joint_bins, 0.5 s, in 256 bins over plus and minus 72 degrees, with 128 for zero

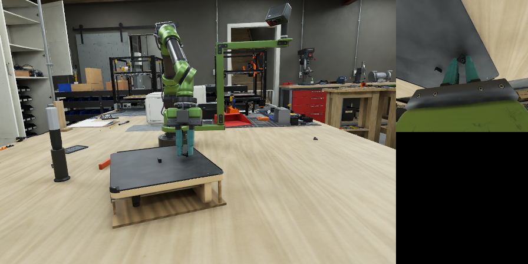R joints 1 27 17 101 -30 47 18, 468 85 104, 24 -2 -97, 8 100 0, 20. Camera 1141 149 301, -98 -4 -20, -3 100 -3

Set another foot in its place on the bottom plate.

108 152 120 80 108 166 142 40
